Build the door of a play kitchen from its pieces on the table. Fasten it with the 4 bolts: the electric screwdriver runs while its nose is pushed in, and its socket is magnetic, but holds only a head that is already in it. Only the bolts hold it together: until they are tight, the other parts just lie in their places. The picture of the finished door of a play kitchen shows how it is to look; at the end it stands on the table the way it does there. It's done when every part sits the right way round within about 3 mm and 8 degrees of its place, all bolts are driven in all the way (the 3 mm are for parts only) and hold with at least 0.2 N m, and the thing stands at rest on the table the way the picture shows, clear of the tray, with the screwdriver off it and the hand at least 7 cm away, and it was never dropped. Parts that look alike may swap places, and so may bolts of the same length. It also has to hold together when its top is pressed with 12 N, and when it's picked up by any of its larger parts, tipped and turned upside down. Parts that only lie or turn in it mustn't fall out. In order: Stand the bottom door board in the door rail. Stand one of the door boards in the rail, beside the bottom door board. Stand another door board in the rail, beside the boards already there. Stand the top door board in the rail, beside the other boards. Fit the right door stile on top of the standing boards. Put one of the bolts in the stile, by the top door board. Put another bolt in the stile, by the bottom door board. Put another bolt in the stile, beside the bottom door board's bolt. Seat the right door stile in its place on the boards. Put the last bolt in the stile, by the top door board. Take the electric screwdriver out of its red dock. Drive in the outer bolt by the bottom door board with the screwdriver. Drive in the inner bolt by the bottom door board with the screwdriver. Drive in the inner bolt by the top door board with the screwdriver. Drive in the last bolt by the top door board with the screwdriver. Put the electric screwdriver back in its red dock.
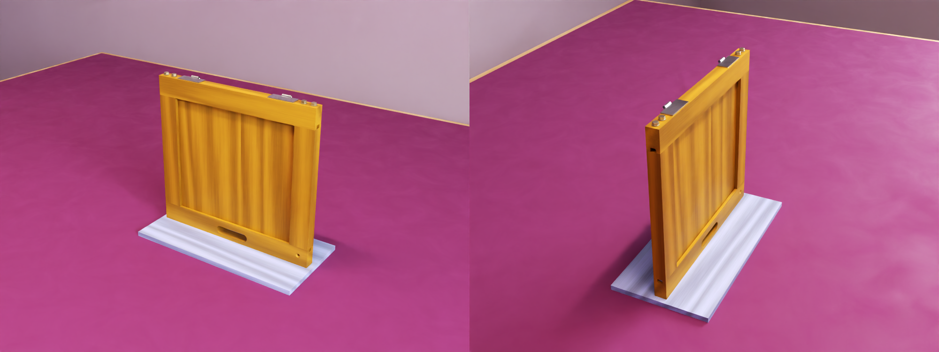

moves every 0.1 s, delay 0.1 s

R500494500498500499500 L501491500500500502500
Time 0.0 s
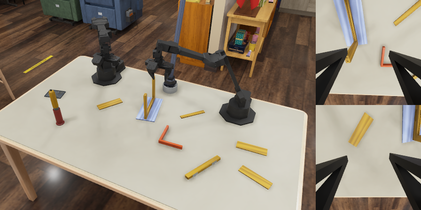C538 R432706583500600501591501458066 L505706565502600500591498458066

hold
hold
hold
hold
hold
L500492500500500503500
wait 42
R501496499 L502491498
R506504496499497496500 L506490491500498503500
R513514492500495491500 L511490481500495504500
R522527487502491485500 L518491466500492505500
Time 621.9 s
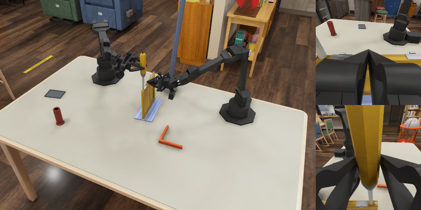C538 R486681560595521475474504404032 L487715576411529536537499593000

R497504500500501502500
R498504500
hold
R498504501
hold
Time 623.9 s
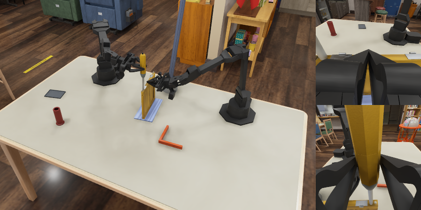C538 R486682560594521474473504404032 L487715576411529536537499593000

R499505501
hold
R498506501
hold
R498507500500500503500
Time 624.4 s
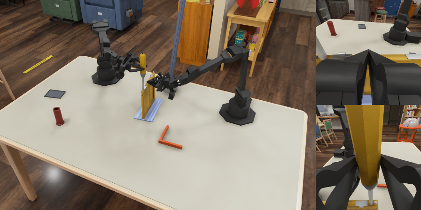C538 R486682560594520474473504404032 L487715576411529536537499593000

hold
hold
hold
hold
hold
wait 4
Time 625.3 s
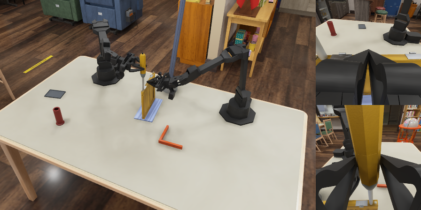C538 R486682560594520474473504404032 L487715576411529536537499593000

hold
R498507500
hold
hold
hold
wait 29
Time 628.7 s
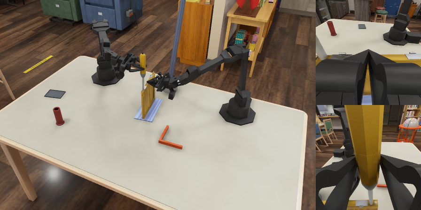C538 R486682560594520474473504404032 L487715576411529536537499593000

hold
hold
hold
hold
hold
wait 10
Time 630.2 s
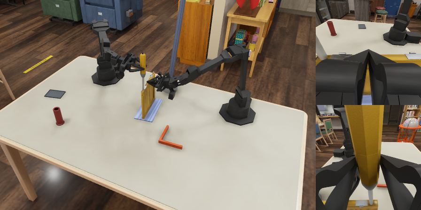C538 R486682560594520474473504404032 L487715576411529536537499593000

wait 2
R498494502499500501500
R499475505496500498500
R499464506495500497500
R499461506
R499459504497501497500
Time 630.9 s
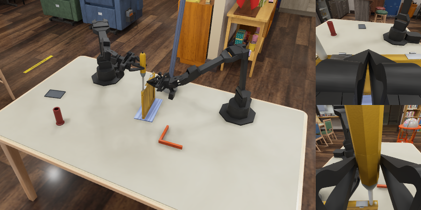C538 R486681560594521474473503404032 L487715576411529536537499593000

R499463501498501497500
R502466509498496498500
R507467523498489499500
R511472538498481499500
R515479549498475499500 L501510499
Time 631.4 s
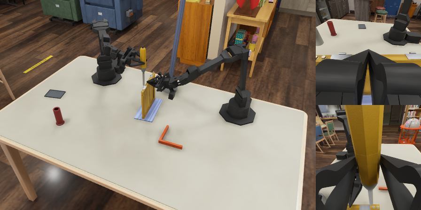C538 R487673563596521480478506403032 L487715576411529536537499593000

R516484557498471499500 L501497499499500500500
R515487561499469499500 L500475500499501503500
R514490561499469498500 L502466507499503505500
R514494560499469497500 L505465516499507506500
R514496557498471496500 L507475520499508505500
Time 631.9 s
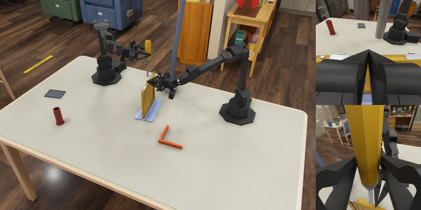C538 R493673585596523519518507402032 L487713576412529537538498592000

R513496554498472495500 L506495518500507502500
R511496546498476494500 L504504511501504501500
R507497537499482495500 L502507505
R504499524499488496500 L500507502501501500500
R501502514 L499504502
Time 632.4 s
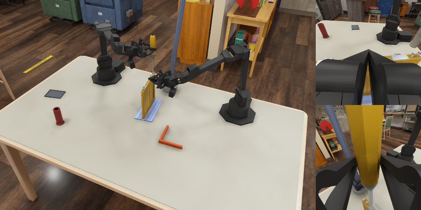C538 R498675603585520549550505413032 L489714581414529543545499589000

R500502508 L500503502
R500499504500498498500 L501504501500500500500
R500493504499499498500 L501507501499500499500
R499488504498499497500 L501509501499500498500
R499485504 L501510501
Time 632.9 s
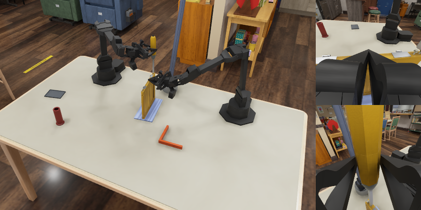C538 R498677605583520553553505415032 L488714581414528543545499589000

hold
hold
hold
L501510501
hold
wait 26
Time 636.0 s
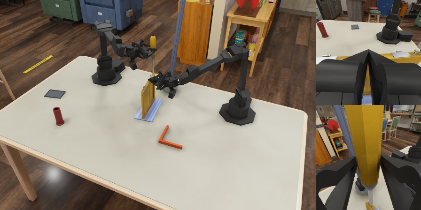C538 R498677605583520553553505415032 L488714581414528543545499590000

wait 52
R500489504
R500493504498499498500
R500495505498498498500
R499496506498497498500
R499497505
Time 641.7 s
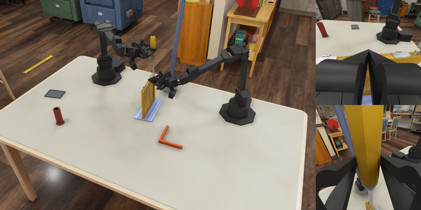C538 R498677605582520553554504416032 L488714581414528543545499590000

R500497503
R500497502500499499500
R500497502501499499500
R500497502
R500497502
